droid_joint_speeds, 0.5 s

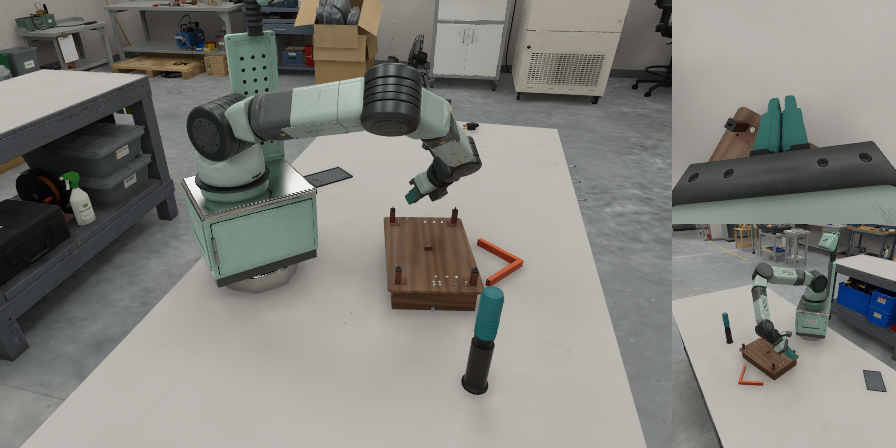R joints -33 72 52 95 -18 52 76, 51 427 116, -66 -8 -75, -10 99 -2, 6. Camera 920 -245 697, -76 39 -52, 46 89 -2

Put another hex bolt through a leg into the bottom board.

[0.05, -0.67, -0.55, 0.48, 0.11, -0.81, 0.97, 1.00]
